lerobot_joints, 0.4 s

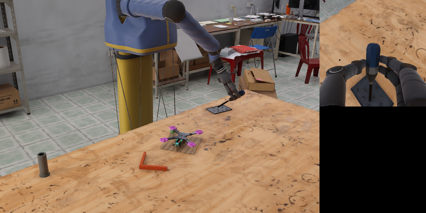R joints 95 15 -127 109 -33 -35 -130, 750 108 113, 47 31 -83, 54 -84 -1, 28, tips 0 -27 176, 15 24 178, -15 24 178. Torso joints 799. Base. Camera 1926 -1694 893, -67 64 -38, 69 72 0
{"j1.pos": 95.3, "j2.pos": 15.2, "j3.pos": -127.1, "j4.pos": 109.2, "j5.pos": -32.8, "j6.pos": -34.7, "j7.pos": -130.2, "grip.pos": 18, "thumb_x.pos": 0.0, "thumb_y.pos": -26.7, "thumb_z.pos": 176.3, "index_x.pos": 15.2, "index_y.pos": 23.7, "index_z.pos": 177.5, "middle_x.pos": -15.2, "middle_y.pos": 23.7, "middle_z.pos": 177.6, "t1.pos": 798.6, "forward.pos": 0.0, "left.pos": 0.0, "turn_left.pos": 0.0}

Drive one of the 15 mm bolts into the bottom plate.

{"j1.pos": 95.1, "j2.pos": 14.6, "j3.pos": -127.1, "j4.pos": 109.1, "j5.pos": -34.6, "j6.pos": -33.7, "j7.pos": -129.0, "grip.pos": 9, "thumb_x.pos": 0.0, "thumb_y.pos": -3.7, "thumb_z.pos": 167.5, "index_x.pos": 15.2, "index_y.pos": 5.6, "index_z.pos": 171.5, "middle_x.pos": -15.2, "middle_y.pos": 4.8, "middle_z.pos": 170.7, "t1.pos": 798.6, "forward.pos": 0.0, "left.pos": 0.1, "turn_left.pos": 0.0}
